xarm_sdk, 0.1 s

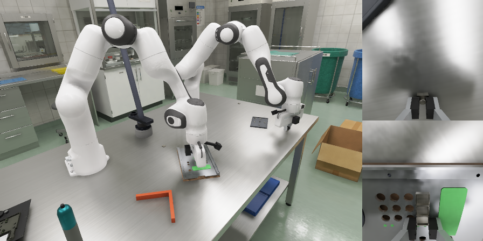R 442 -41 24, 0 0 -100, 77 -63 0, 16. L 623 540 17, 0 0 -100, 26 97 0, 9. Camera 964 -655 585, -64 65 -41, 73 69 -5
right.set_servo_cartesian([442.1, -41.1, 24.0, -179.9, -0.2, 50.8])
right.set_gripper_position(165)
left.set_servo_cartesian([623.2, 540.3, 16.9, 179.9, 0.1, 164.9])
left.set_gripper_position(92)

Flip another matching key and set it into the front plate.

right.set_servo_cartesian([442.1, -41.2, 23.2, -179.9, -0.2, 50.8])
right.set_gripper_position(4)
left.set_servo_cartesian([623.1, 540.4, 24.4, 180.0, 0.1, 164.9])
left.set_gripper_position(0)
